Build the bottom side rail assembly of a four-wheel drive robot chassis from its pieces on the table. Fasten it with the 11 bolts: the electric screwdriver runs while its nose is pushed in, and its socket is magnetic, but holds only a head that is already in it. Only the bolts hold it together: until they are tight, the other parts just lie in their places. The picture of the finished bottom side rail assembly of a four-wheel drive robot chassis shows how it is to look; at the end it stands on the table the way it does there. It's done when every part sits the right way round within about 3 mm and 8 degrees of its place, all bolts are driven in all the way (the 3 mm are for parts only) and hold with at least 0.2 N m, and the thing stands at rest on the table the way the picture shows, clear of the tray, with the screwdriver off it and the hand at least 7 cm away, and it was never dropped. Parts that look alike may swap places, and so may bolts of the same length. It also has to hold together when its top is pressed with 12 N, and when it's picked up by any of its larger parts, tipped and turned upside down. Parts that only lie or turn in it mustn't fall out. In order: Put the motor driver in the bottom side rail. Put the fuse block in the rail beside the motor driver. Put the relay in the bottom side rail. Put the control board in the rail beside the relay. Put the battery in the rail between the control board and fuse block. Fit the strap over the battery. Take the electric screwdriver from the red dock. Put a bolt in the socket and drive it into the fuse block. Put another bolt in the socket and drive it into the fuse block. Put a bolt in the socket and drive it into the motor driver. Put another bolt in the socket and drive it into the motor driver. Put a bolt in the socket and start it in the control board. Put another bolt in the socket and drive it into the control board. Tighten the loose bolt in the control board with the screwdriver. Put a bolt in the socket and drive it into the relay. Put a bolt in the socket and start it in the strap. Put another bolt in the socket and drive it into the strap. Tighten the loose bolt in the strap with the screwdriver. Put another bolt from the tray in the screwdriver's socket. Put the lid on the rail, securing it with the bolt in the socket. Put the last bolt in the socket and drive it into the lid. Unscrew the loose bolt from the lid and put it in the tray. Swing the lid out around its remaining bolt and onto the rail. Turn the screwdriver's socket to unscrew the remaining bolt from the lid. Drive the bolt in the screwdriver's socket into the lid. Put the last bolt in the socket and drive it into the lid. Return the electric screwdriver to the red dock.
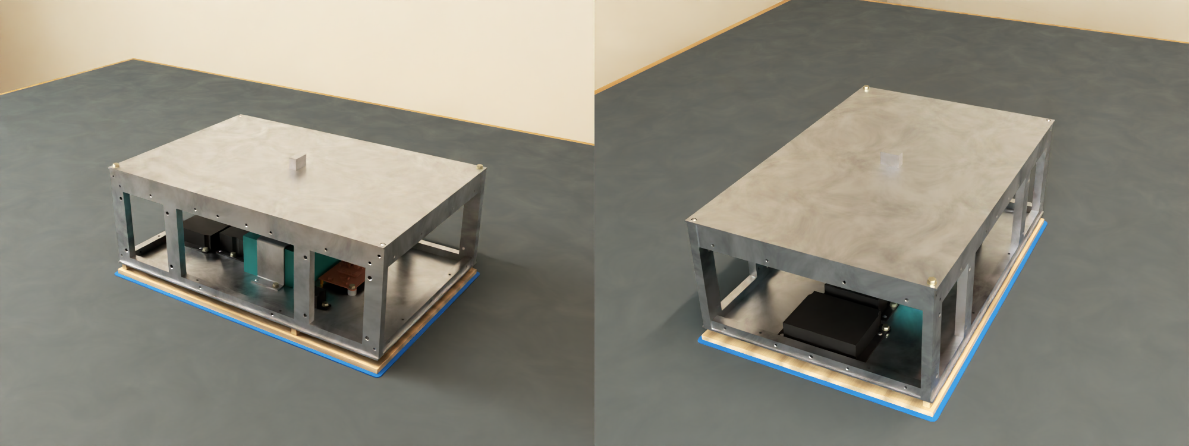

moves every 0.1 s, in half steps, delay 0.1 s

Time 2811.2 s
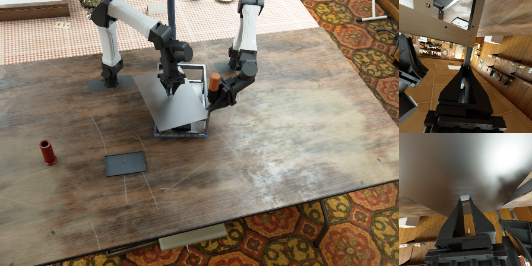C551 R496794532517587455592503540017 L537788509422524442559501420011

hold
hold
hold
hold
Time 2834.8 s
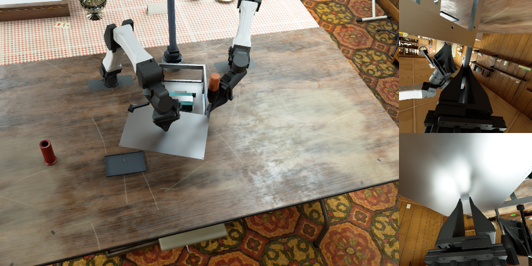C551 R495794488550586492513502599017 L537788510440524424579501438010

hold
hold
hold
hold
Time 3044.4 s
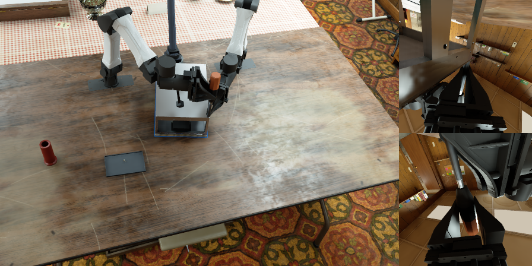C551 R536766509600501496504500600036 L536794510460508409592501460011

hold
L500498500499500502515
L500498500499500502507
hold
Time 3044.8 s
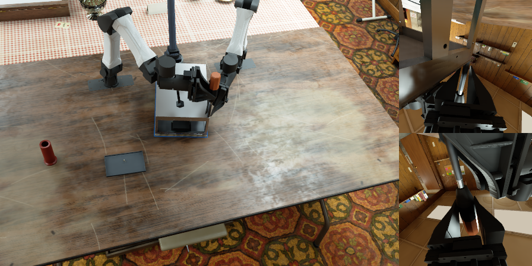C551 R536766509600501496504500600036 L536794510460508409592501460024

hold
hold
hold
L500498500500502500500
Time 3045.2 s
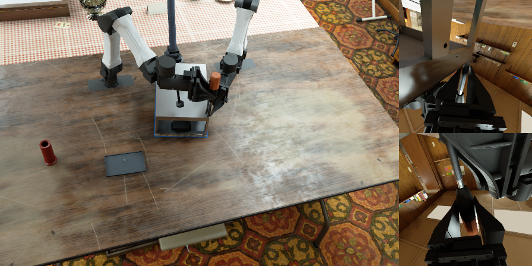C551 R536766509600501496504500600036 L536794510460508409592501460018

L500500500500510500500
L498500499499520497500
L500502500499530497500
L500504500499538497500
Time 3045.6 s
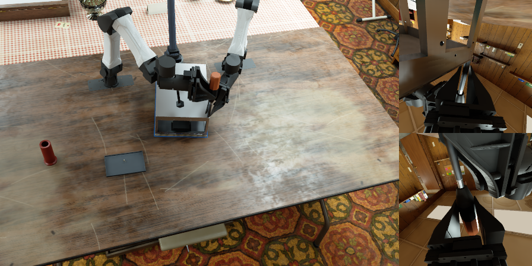C551 R536766509600501496504500600036 L536794510453508412588501453018

L498506499499542497500
L498506499499544497500
L498506499500544496500
L497506501500542496500
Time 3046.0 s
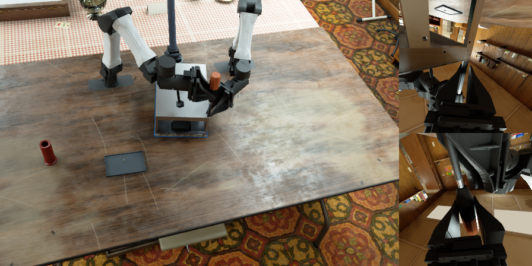C551 R536766509600501496504500600036 L537794509431507428572501431018

L497506501499542497500
L497506501501538498500
L497504501501532498500
L499502502501522498500
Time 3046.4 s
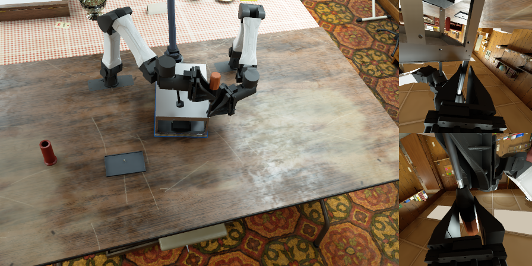C551 R536766509600501496504500600036 L537794509415507448552500414018

L500502500501512498500
hold
L500502500500502500500
L500500500500502500483
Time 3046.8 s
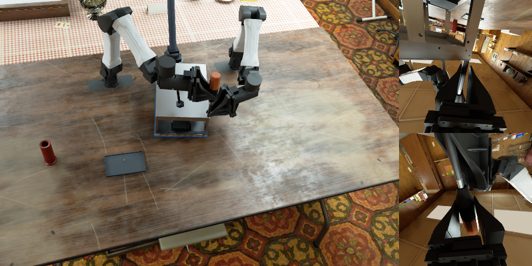C551 R536766509600501496504500600036 L537794508411508455545500411018

L500500500
hold
hold
hold
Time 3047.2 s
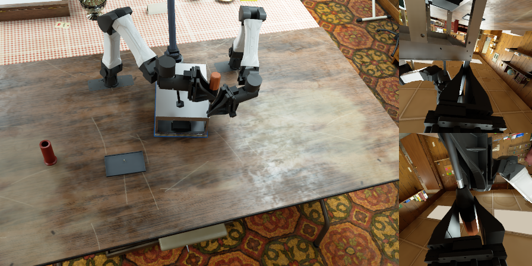C551 R536766509600501496504500600036 L536794509410508456544500410011

hold
hold
hold
L502500496500496500500
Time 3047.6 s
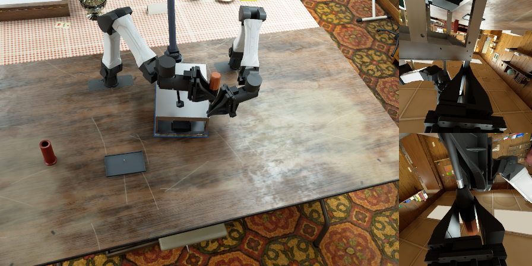C551 R536766509600501496504500600036 L536794509410508456544500410011

L502500496500488500500
L504498497499478502500
L506498496499466502500
L507498495501460503500
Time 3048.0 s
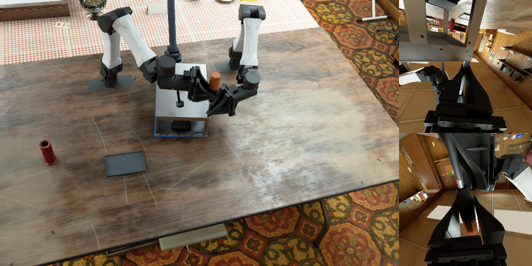C551 R536766509600501496504500600036 L536794509413508451549500413010

L507498495501458503500
L508498497501456503500
L508498497501454503500
L508498497501452503500
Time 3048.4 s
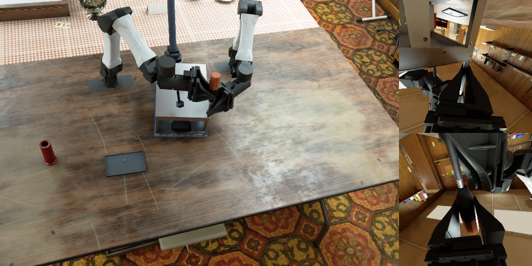C551 R536766509600501496504500600036 L537794509428507431569501428010

L507496499501454503500
L507496499501458503500
L504496500501464503500
L503496499501474503500
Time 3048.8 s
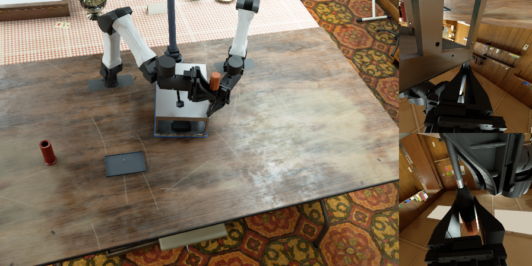C551 R536766509600501496504500600036 L536794510453508412588501453010

L501496498500486500500
hold
hold
hold
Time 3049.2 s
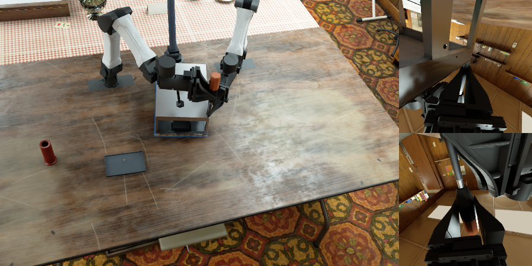C551 R536766509600501495505500600036 L536794510460508409592502460010

L503496499
hold
hold
L503498499497498501514
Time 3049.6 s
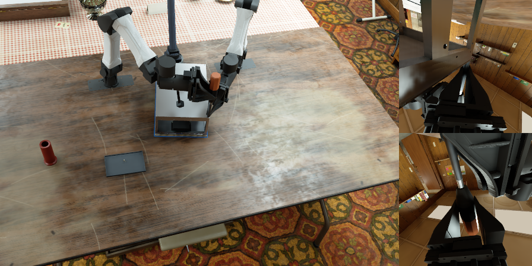C551 R536766509600501495505500600036 L536794510460508409592502460010

L501496498497498501507
L501496498
hold
hold
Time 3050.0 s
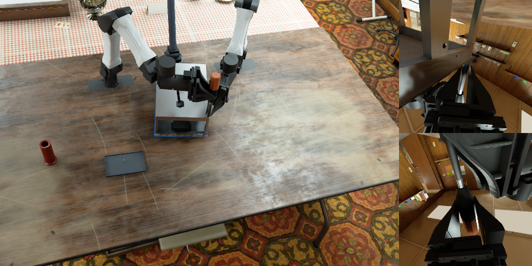C551 R536766509600501495505500600036 L537794510460508408592501460017

hold
L501498498500502500500
L501500498500510500500
L498502499499520497500
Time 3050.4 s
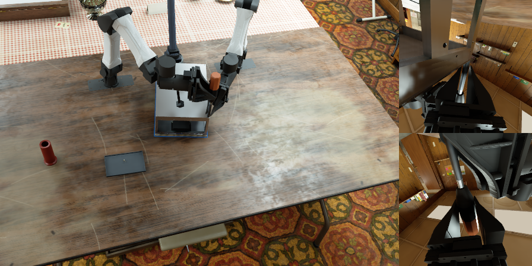C551 R536766509600501495505500600036 L536794510459508409591501459017

L498504499499530497500
L498504499499538497500
L498506499499542497500
L500508500499544497500
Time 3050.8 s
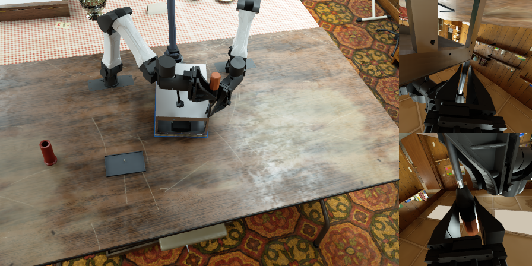C551 R536766509600501495505500600036 L536794509445507417583501445017

L499508502500542496500
L496506503500542496500
L497504501501542498500
L497504501501540498500
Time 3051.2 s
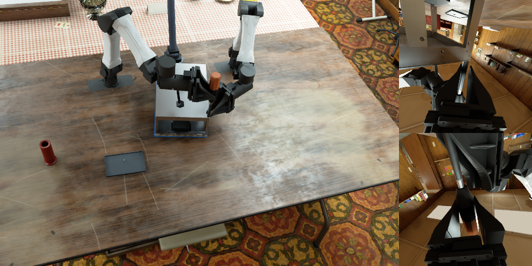C551 R536766509600501496504500600036 L537795509422507438562500422017

L497504501501532498500
L499504502501522498500
L500502500501512498500
L500502500
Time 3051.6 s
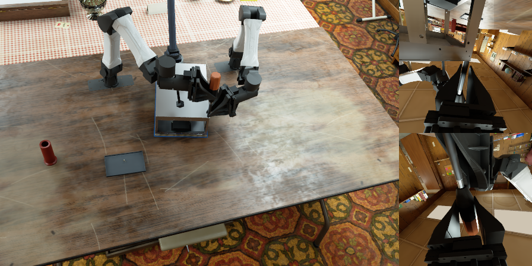C551 R536766509600501496504500600036 L537795509411508454546500411017

hold
L500502500500500500483
hold
hold
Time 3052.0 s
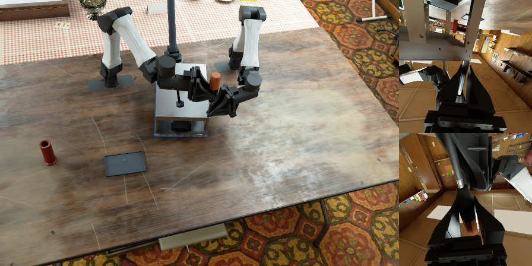C551 R536766509600501496504500600036 L537795509411508456544500410011

hold
hold
hold
hold
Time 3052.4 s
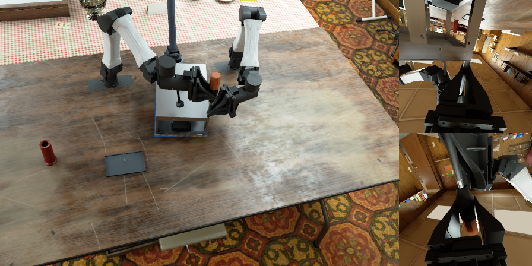C551 R536766509600501496504500600036 L537795509411508456544500410011

hold
L501502498500496500500
L503500499500490500500
L505500498502480501500
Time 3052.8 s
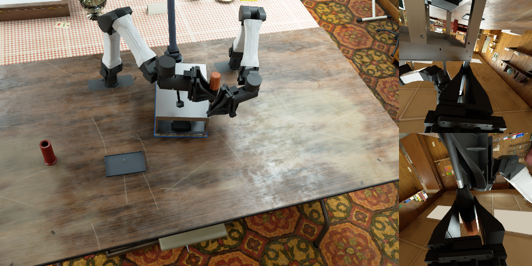C551 R536766509600501496504501600036 L537795509411507455545500411011

L505498498502468501500
L505498498501460503500
L505498498501456503500
L505498498501456503500
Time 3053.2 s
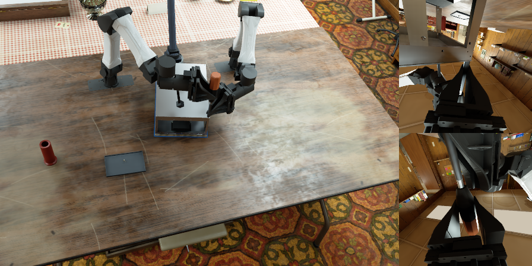C551 R536766509600501496504501600036 L537795509422508438562500422011

L504500500501456503500
L504498500501456503500
L504496500501456503500
L504496500501458503500
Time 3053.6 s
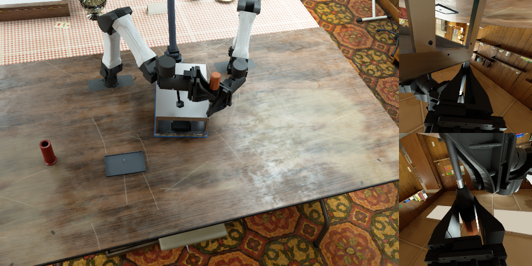C551 R536766509600501496504501600036 L537795510442508419582501442011

L503496499501466503500
L503496499501476503500
hold
hold
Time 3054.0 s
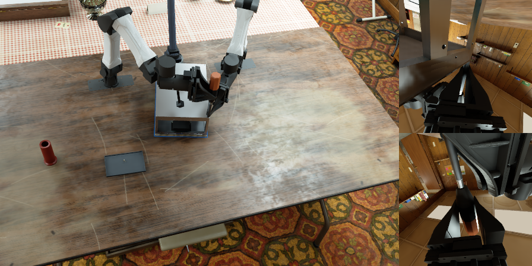C551 R536766509600501495505500600036 L537795510459508409591501459011

hold
hold
hold
hold
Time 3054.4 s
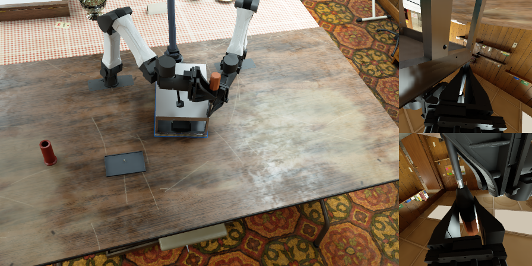C551 R536766509600501495505500600036 L536795510460508409592502460011

hold
L501496498497498501515
L501496498498498499507
hold
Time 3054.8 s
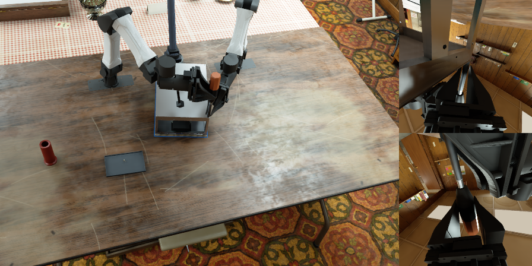C551 R536766509600501495505500600036 L537794510460508409592501460024

hold
hold
hold
L500500500500500500500
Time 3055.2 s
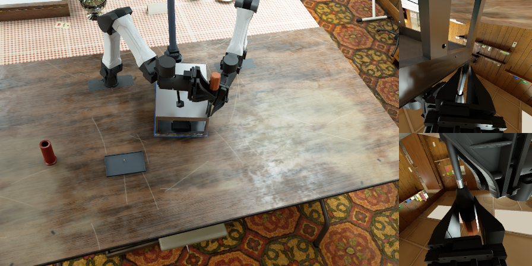C551 R536766509600501495505500600036 L537794510460508409592501460018

L500500500500508500500
L500500500498516499500
L498502499498530499500
L499504497499538497500
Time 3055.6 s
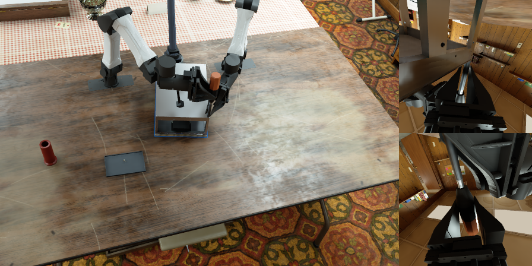C551 R536766509600501495505500600036 L536794510454508412589501454018

L498504499499542497500
L498504499499542497500
L498504499499542497500
L496506498500542496500
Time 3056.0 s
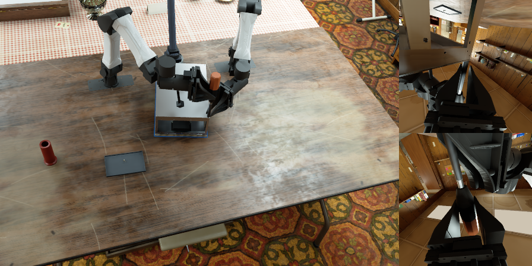C551 R536766509600501495505500600036 L537794509432507427573501432018

L496506500500542496500
L497506501501540498500
L499504502501534498500
L499502502501526498500
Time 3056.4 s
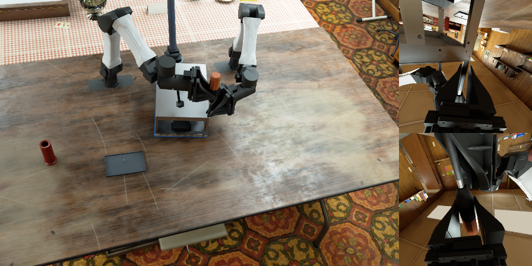C551 R536766509600501495505500600036 L537795508415507447553500415018

hold
L500502500500506500500
L500502500
L500500500500502500483
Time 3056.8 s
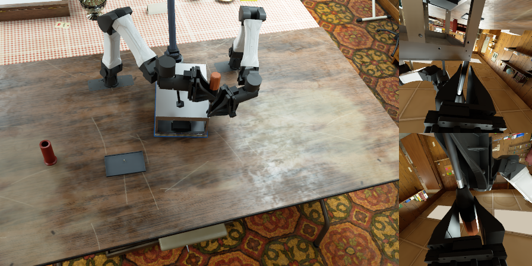C551 R536766509600501496504500600036 L537795508411507455545500411018

L500500500
hold
hold
hold
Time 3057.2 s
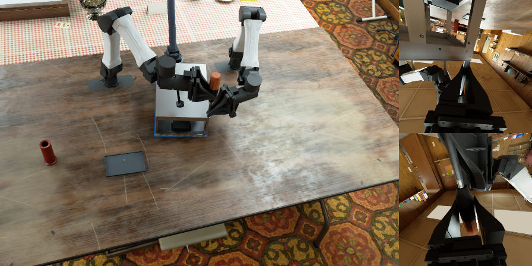C551 R536766509600501496504500600036 L536794509410507456544500410010

hold
hold
hold
L501500498502496501500
